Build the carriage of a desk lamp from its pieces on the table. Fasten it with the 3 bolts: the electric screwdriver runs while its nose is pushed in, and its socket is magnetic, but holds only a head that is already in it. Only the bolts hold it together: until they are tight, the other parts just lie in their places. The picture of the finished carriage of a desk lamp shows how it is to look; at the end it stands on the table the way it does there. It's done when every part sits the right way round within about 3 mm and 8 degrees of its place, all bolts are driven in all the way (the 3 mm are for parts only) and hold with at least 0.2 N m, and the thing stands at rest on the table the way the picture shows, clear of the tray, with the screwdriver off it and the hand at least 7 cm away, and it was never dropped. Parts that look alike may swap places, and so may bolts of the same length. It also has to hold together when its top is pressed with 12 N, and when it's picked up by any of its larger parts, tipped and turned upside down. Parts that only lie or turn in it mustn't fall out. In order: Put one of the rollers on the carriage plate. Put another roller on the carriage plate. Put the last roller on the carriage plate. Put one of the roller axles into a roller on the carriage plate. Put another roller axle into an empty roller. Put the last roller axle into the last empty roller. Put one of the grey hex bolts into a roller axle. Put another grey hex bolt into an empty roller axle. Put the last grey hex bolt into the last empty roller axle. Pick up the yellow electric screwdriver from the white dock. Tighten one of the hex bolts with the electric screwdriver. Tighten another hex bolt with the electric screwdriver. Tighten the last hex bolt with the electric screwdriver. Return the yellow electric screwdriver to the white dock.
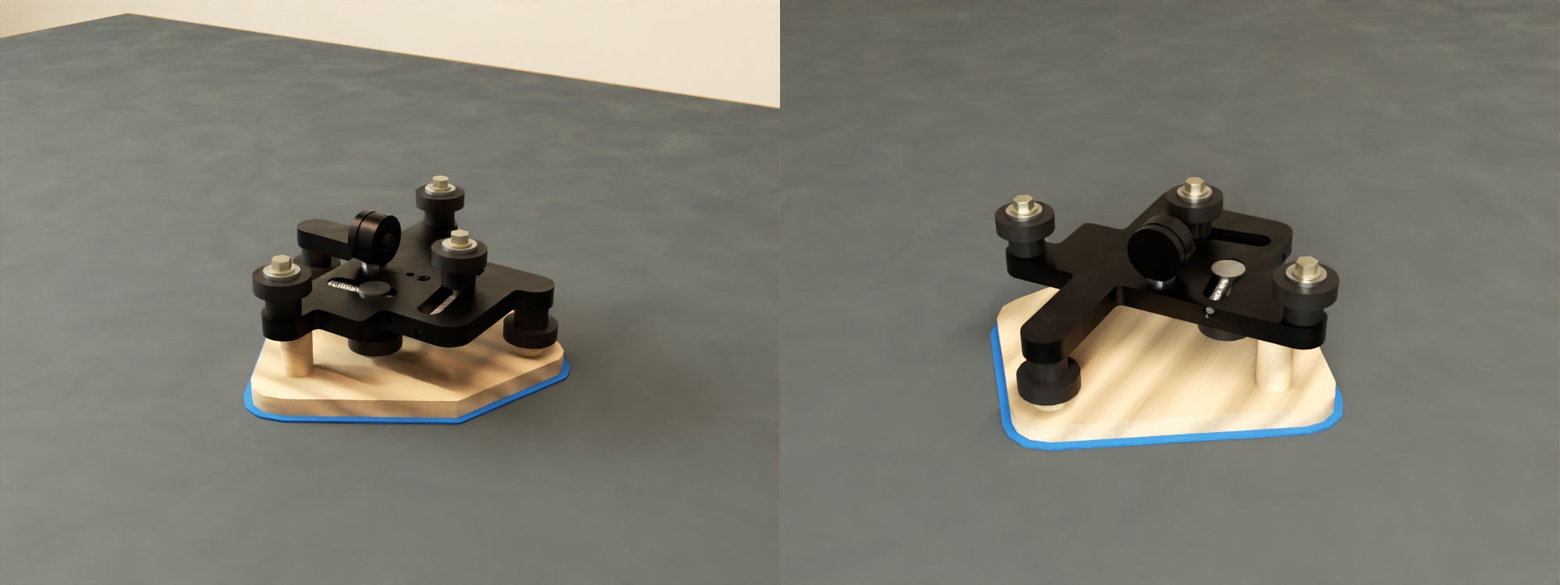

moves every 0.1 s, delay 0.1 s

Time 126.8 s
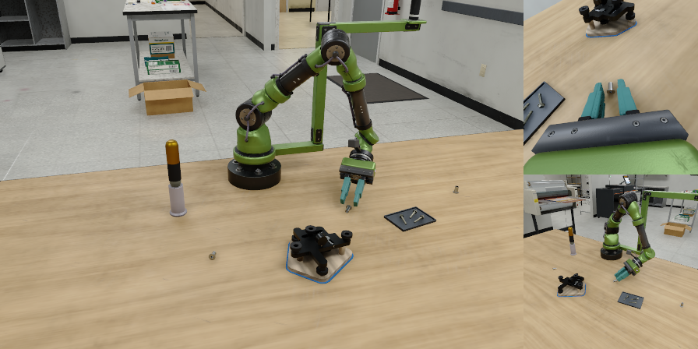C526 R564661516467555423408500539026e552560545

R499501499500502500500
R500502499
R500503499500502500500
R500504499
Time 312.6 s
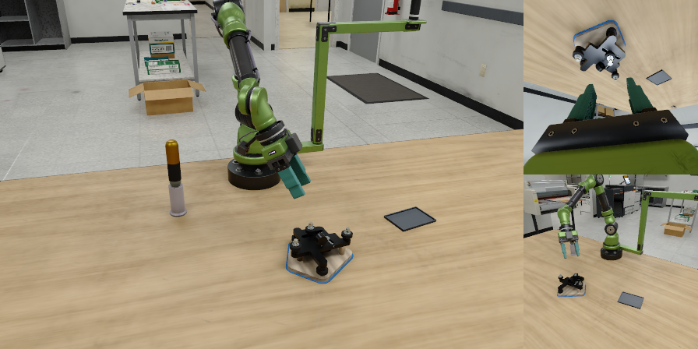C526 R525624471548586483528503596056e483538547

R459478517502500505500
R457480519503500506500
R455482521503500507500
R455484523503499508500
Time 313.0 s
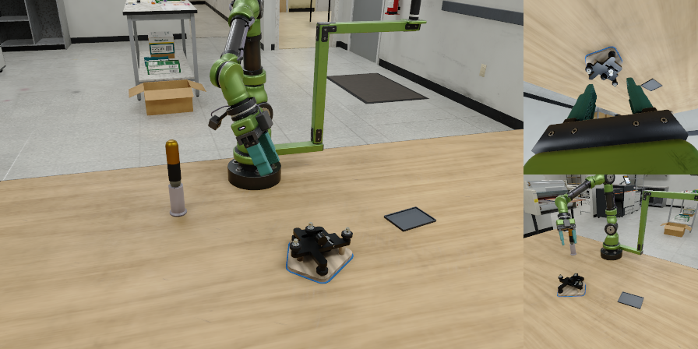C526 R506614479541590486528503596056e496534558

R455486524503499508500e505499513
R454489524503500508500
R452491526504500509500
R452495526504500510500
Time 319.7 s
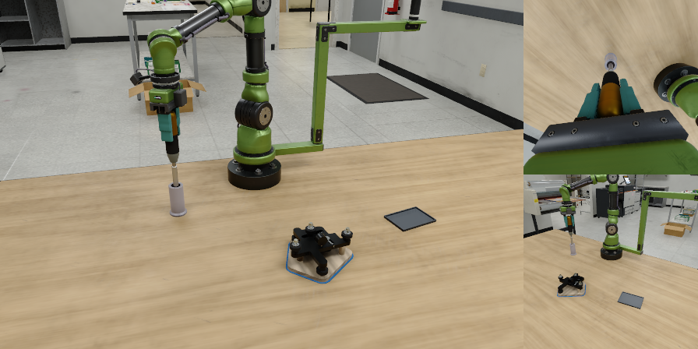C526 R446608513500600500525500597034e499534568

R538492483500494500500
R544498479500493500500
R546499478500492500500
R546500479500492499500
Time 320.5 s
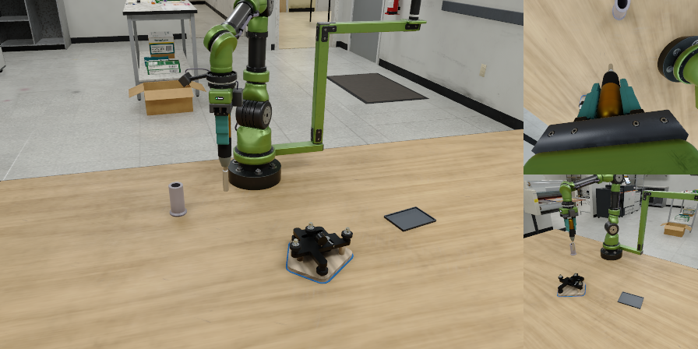C526 R484606496499600501503500600034e502534571

R545499481499492499500
R545499481499492500500
R546500481500492500500
R547501480500492499500
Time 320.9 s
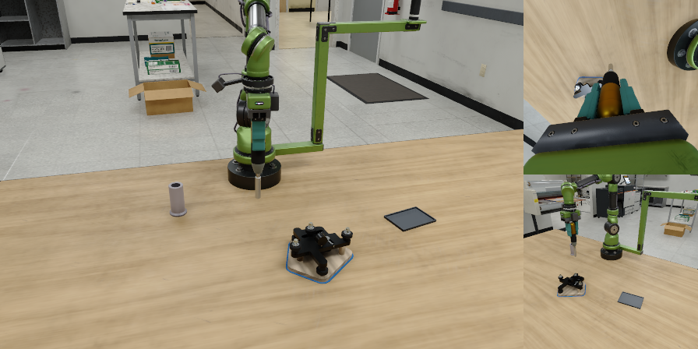C526 R504606488499600500491500600034e500534566

R548501478500492499500
R548500477500492500500
R547500478500493500500
R547500478499493499500
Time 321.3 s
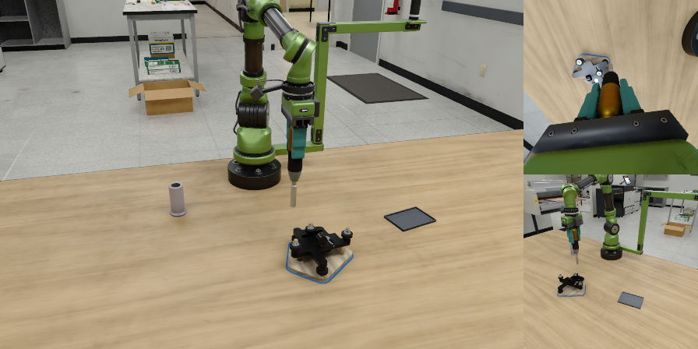C526 R525607478499600501479499598034e499535552

R546501478499492499500
R543500479500492500500
R539500481500493500500
R532501485499495499500
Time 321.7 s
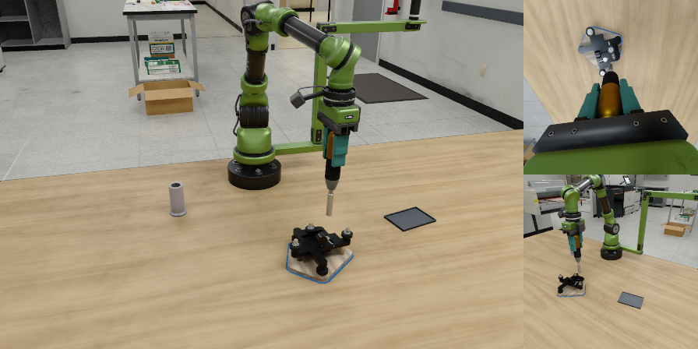C526 R545607469499600501468499595034e502540536

R524501489499496499500
R515500493
R509500496500498500500
hold
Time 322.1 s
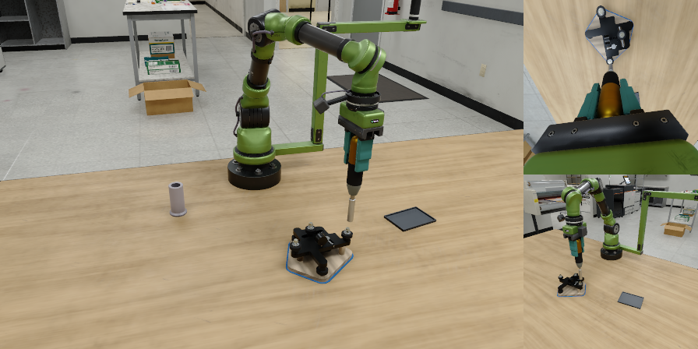C526 R555608465500600500463500593034e507545527

hold
hold
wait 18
R500500499
R499503499
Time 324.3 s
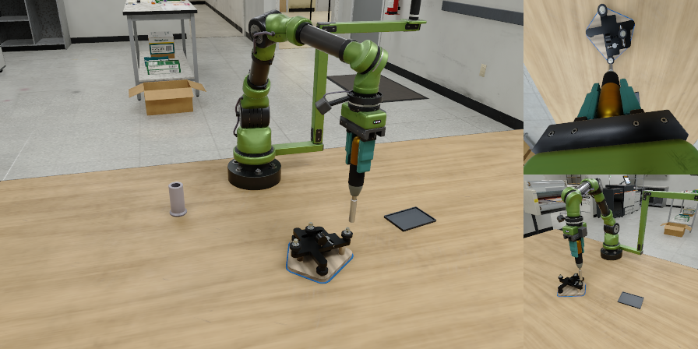C526 R555608465500600500462500593034e508546526

R497505499
R495506499
R495506499
R497504499
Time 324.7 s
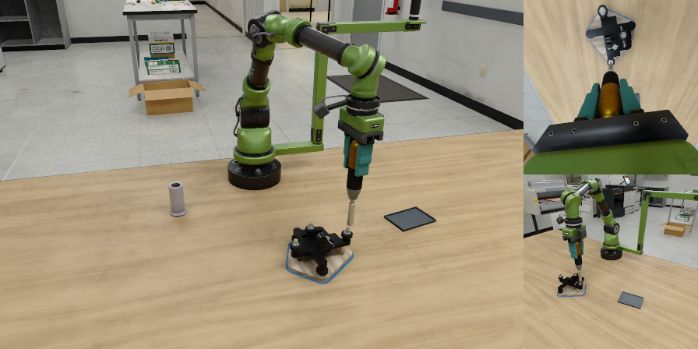C526 R554610464500600500462500593034e507546526

R499502499
hold
hold
hold
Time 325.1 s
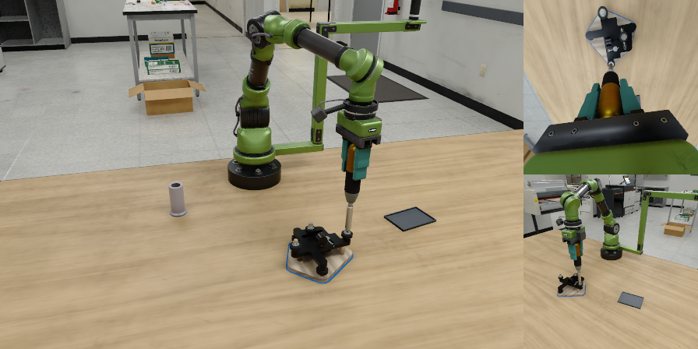C526 R553612464500600500462500593034e507546526

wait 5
R499499500500500499500
R499500500500500498500
hold
hold
hold
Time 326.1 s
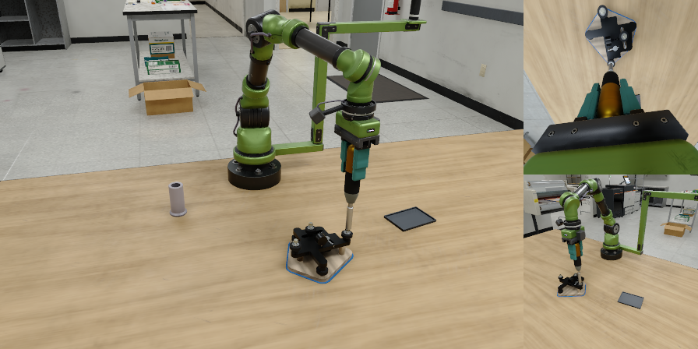C526 R553612464502600500462501593034e506545526

hold
hold
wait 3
R499499500
R499499500501500500500
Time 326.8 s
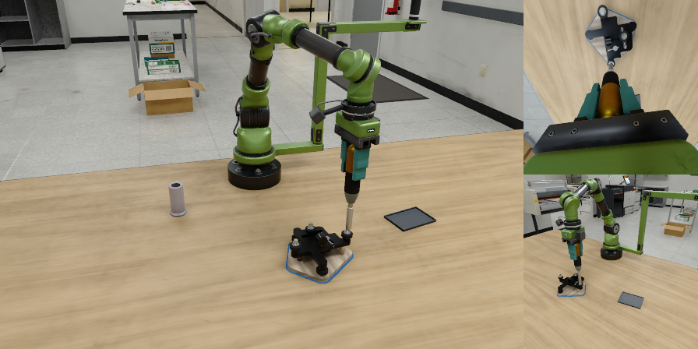C526 R553612464502600500462501593034e506545526

hold
hold
hold
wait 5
R500501500
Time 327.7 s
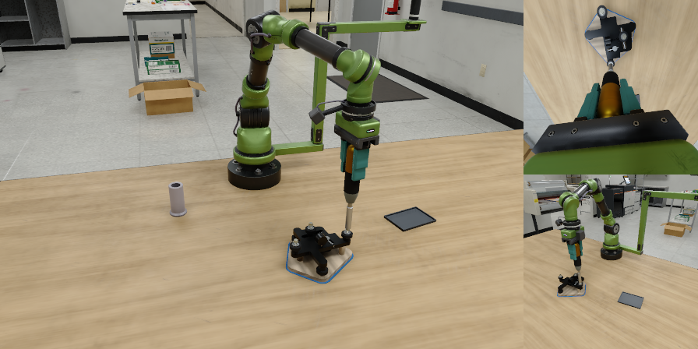C526 R553612464502600501462500593034e506546526

R500504500
R500506501
hold
hold
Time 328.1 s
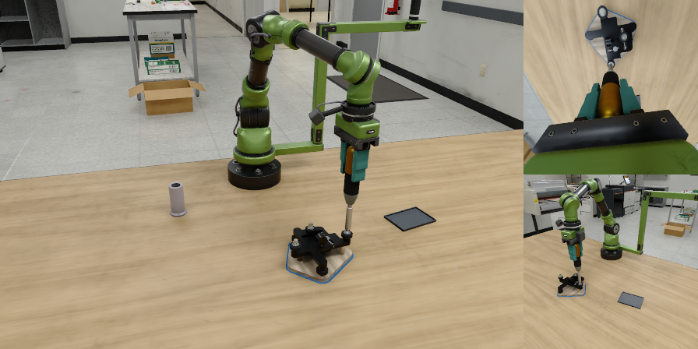C526 R553613464501600500462500593034e506546526

R500504500
hold
R499504499
R499505499
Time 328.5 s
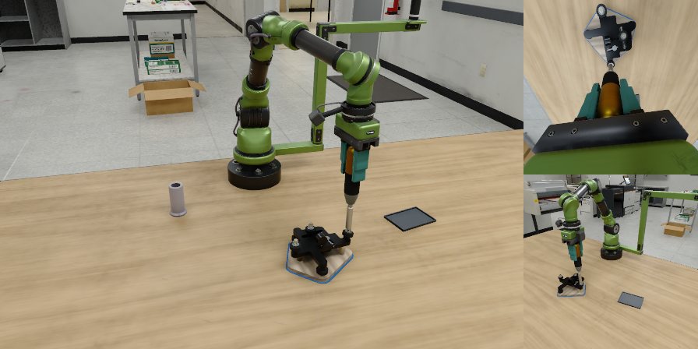C526 R553613464502600502462499593034e506546526

hold
hold
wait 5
Re503499502
hold
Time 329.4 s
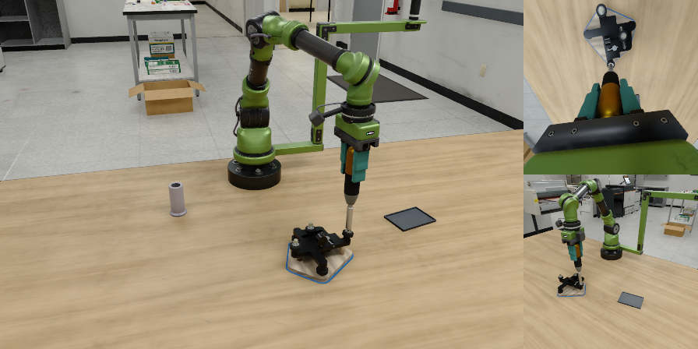C526 R553613464502600502462499593034e506546526

hold
hold
R499505499
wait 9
R499503499
R499499499
R499496499
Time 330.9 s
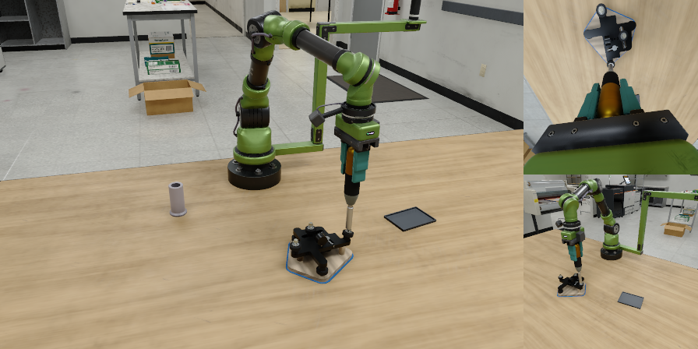C526 R553613464502600502462499593034e507546526

R499494499
R499491500
R500489500
R500489500
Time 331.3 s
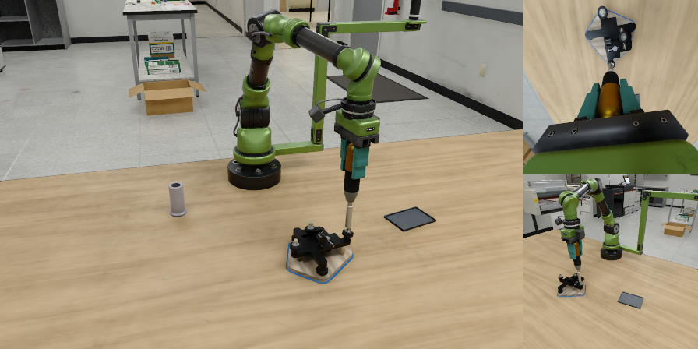C526 R553611464502600501462500593034e507545527

R500489500
R500490500
hold
hold
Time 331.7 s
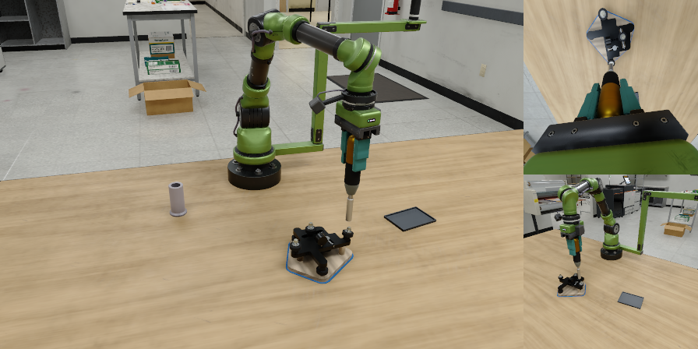C526 R553606464502600501462500593034e507545527

hold
hold
R500499500
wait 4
R502499501
R504498502
R505497502
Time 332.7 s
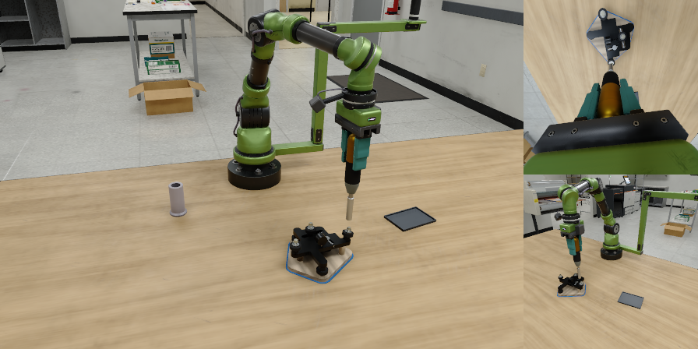C526 R553606464502600501462500593034e507545527

R505498502
R503499502
R501499501
hold
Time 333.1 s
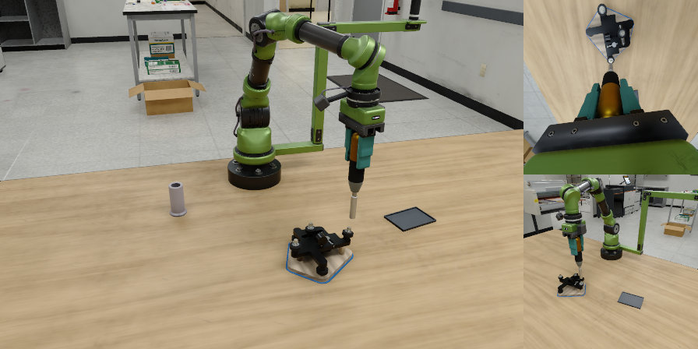C526 R555606465502600501462500593034e508545527

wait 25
R502501503
R505504507
R507506509
R506508508
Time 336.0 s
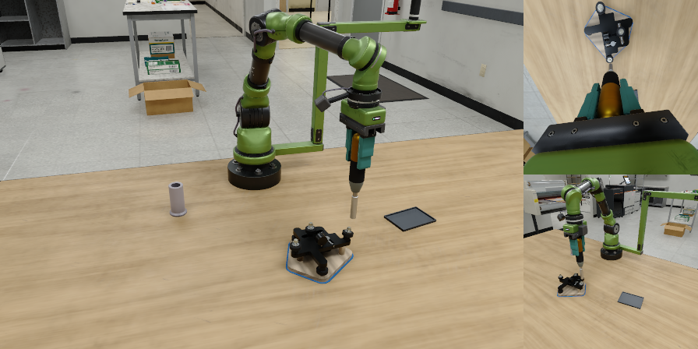C526 R556606466502600501463500593034e508545528

R504510505
R502510502
R500510500
R499511500
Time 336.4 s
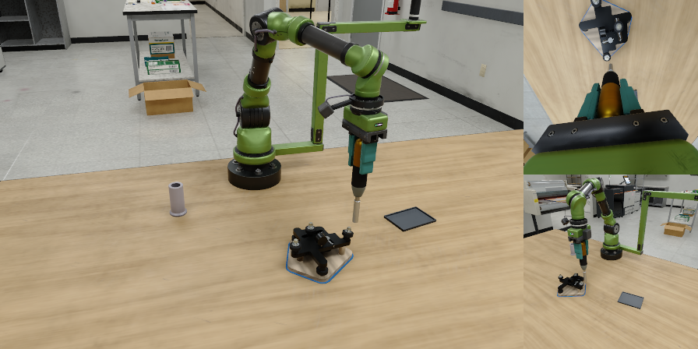C526 R558611469502600501462500593034e508544529

R499511500
R500510500
R500506500
hold
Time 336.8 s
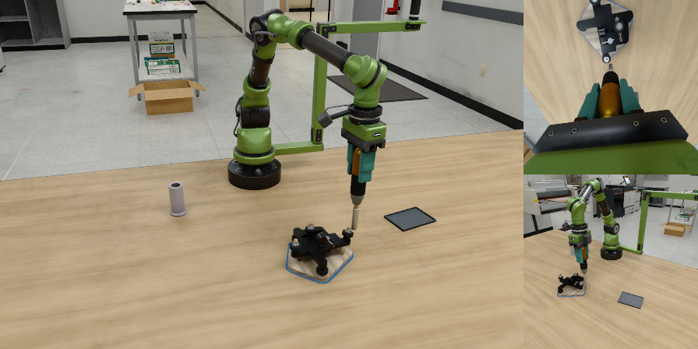C526 R558617469502600501462500593034e508545528

hold
R500499500
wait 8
R500499499
R499499499
R499499499
